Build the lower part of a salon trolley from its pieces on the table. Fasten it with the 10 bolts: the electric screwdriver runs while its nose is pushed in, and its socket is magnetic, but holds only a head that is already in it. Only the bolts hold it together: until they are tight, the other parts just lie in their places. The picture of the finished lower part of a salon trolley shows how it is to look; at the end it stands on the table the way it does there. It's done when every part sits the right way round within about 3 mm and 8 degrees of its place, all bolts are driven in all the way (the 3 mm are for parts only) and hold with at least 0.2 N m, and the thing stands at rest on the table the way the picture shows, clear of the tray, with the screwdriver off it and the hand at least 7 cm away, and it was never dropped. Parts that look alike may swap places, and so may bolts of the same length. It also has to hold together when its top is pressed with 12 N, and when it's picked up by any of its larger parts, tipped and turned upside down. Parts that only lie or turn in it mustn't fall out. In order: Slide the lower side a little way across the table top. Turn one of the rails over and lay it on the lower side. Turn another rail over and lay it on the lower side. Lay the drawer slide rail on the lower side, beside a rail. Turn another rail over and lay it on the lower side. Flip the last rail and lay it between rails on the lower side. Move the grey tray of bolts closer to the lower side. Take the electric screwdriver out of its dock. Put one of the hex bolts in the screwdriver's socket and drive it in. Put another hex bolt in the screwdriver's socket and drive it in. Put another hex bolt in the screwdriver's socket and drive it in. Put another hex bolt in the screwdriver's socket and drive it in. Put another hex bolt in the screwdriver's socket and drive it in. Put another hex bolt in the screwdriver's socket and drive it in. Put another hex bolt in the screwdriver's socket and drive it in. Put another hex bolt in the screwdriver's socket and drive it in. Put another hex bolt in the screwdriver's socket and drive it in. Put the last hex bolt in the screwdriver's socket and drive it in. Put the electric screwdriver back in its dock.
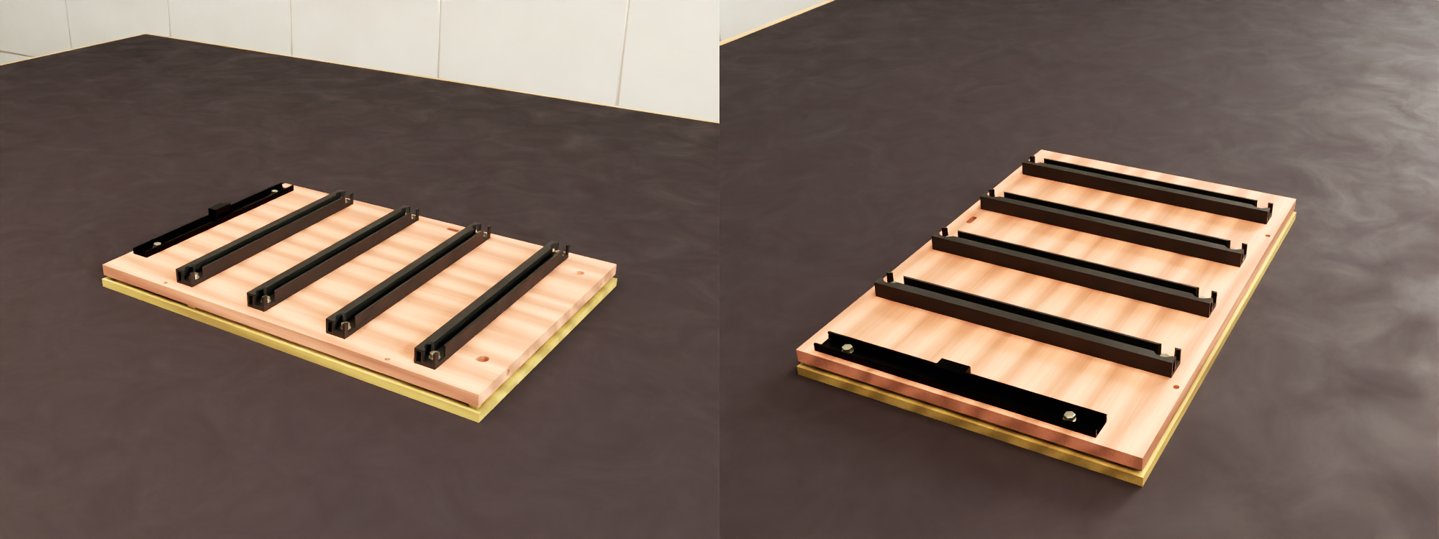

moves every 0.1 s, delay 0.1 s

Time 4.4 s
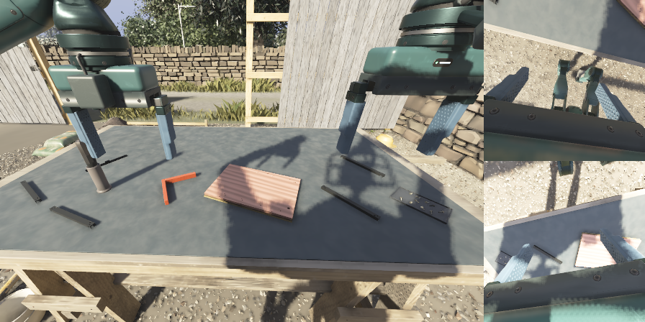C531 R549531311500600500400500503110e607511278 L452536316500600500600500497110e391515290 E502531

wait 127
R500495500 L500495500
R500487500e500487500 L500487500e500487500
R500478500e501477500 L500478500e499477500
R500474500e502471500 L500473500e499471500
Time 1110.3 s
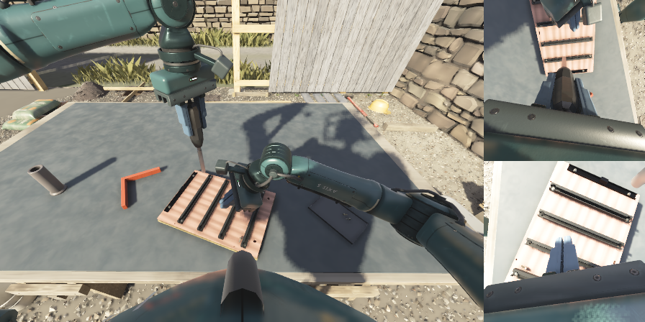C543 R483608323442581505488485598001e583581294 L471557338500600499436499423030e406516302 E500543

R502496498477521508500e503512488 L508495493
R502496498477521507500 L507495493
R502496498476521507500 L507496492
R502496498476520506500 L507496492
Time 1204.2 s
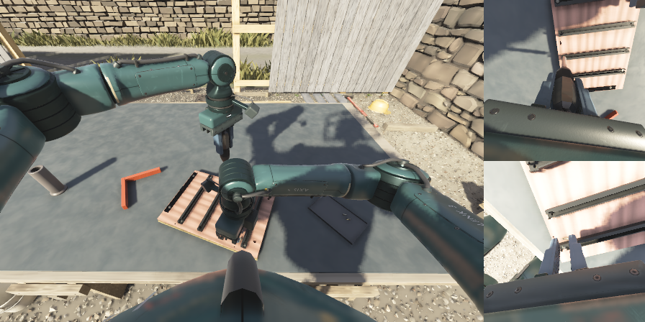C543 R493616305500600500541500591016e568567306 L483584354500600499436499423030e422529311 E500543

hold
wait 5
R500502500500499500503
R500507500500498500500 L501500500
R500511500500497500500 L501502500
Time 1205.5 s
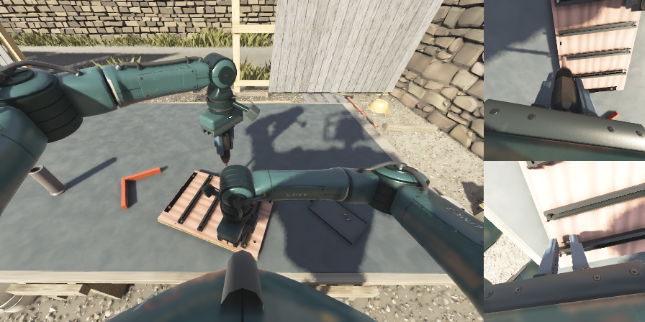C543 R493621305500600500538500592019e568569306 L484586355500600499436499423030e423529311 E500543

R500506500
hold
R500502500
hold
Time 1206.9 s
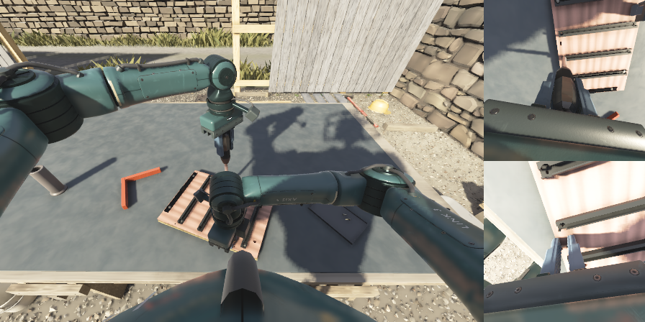C543 R488623303500600500538500592012e563571306 L484586355500600499436499423030e423530311 E500543

hold
hold
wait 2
R500499500
R500497500500501500497
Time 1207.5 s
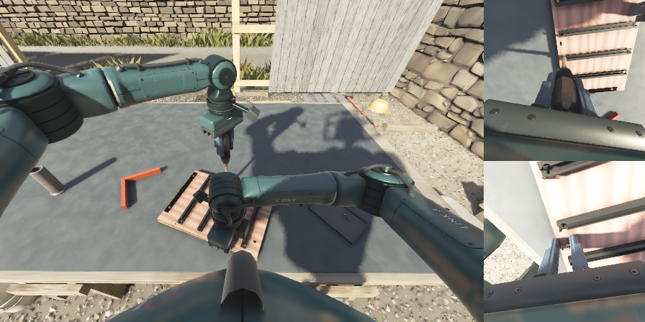C543 R488623303500600500538500592018e563571306 L484586355500600499436499423030e423530311 E500543

R500493500500505500500
R500491500500511500500
R500493499500521500500
R500495498500529500500
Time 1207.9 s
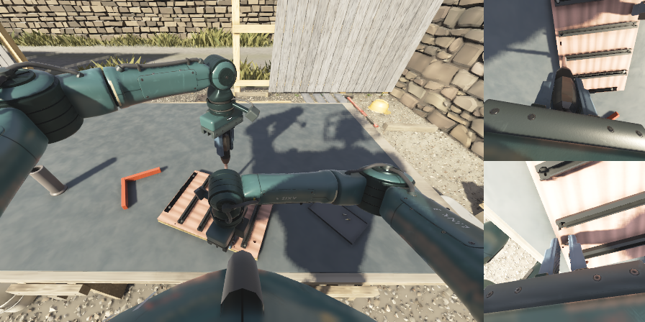C543 R488621303500600500545500589015e563570306 L484586355500600499436499423030e423530311 E500543

R500497497500532500500
R500497497500533500500
R500497498500534500500
R500497498500534500500e500499500
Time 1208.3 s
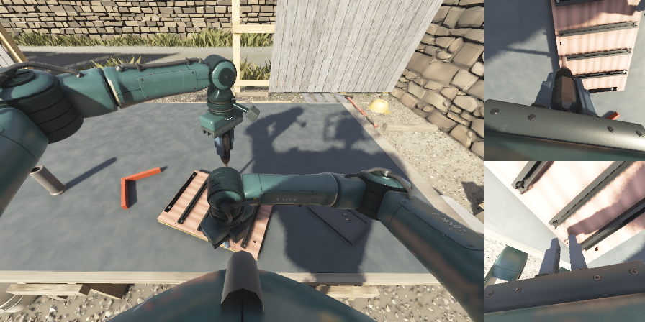C543 R488619302500600500583500556015e563574304 L484586355500600499436499423030e423530311 E500543

R500497498500534500500
R501497498500534500500e501495503
R501498498500534500500e501493504
R501497498500534500500
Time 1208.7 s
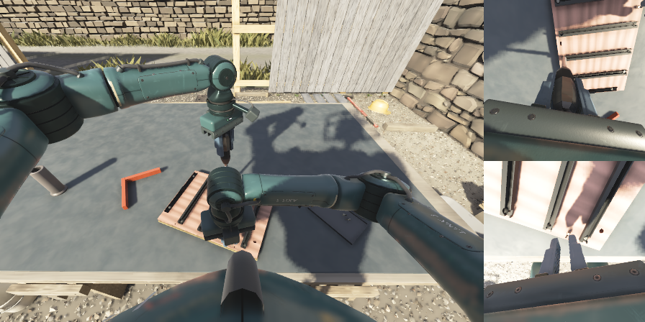C543 R489618301500600500599500517015e563573305 L484587355500600499436499423030e423530311 E500543

R500497498500534500500e500498501
R500498498500531500500e500494503
R500497499500525500500
R500498498500517500500
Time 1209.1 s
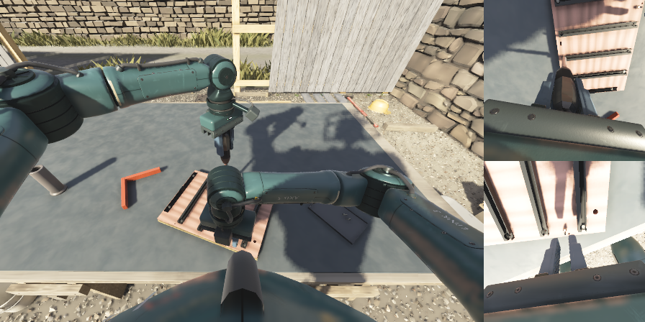C543 R489616300500600500594500465015e563570306 L484586355500600499436499423030e423530311 E500543

R500499499500508500500
hold
hold
hold
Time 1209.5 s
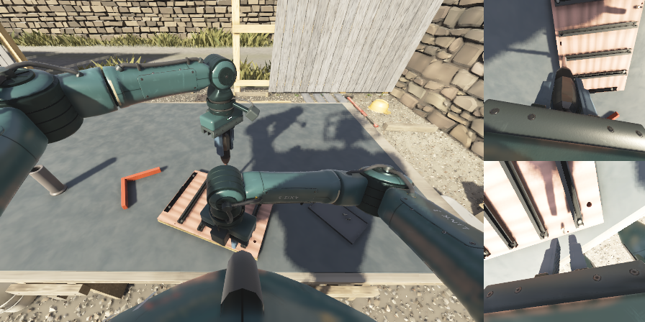C543 R489616300500600500590500455015e563571306 L484586355500600499436499423030e423530311 E500543

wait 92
R500501500500500500494
R500506499
R500511499
R500512499
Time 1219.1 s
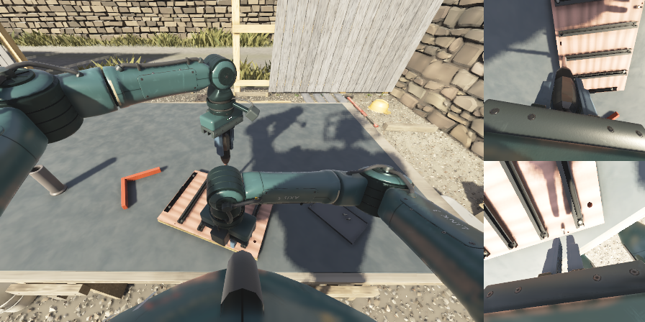C543 R489617300500600500590500456009e563571306 L484586355500600499436499423030e423530311 E500543

R500511499
R500509500
R500507500
R500505500
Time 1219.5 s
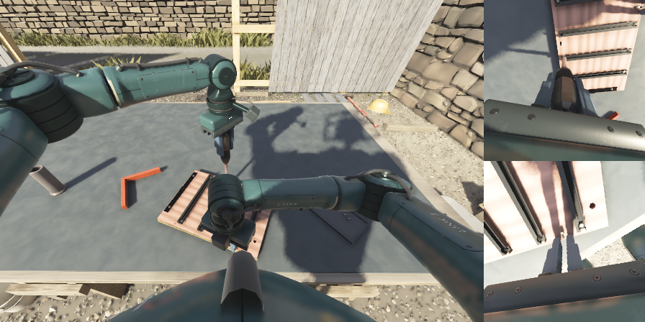C543 R489622300500600500590500456009e563574305 L484586355500600499436499423030e423530311 E500543

R500503500
hold
R500501500500500500491
hold
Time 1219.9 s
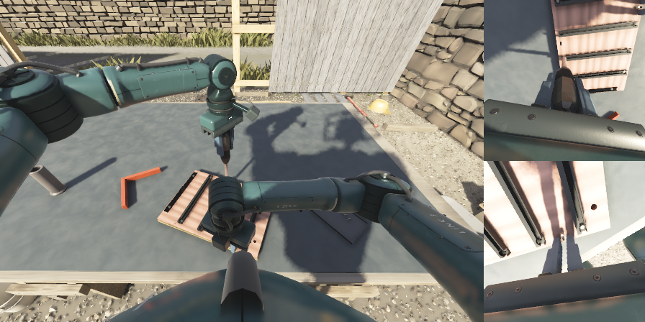C543 R489623300500600500590500456009e563574305 L484586355500600499436499423030e423530311 E500543

hold
hold
hold
hold
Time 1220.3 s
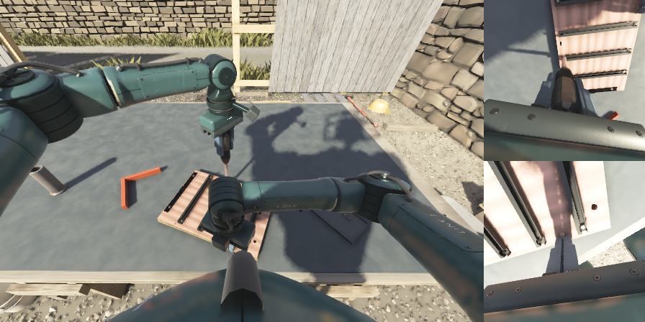C543 R489623300500600500590500456001e563574304 L484586355500600499436499423030e423530311 E500543

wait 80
R500498500 L500501500
R500495500 L500503500
R500489501500499501500 L500504500
R501484502501497501500 L500504500
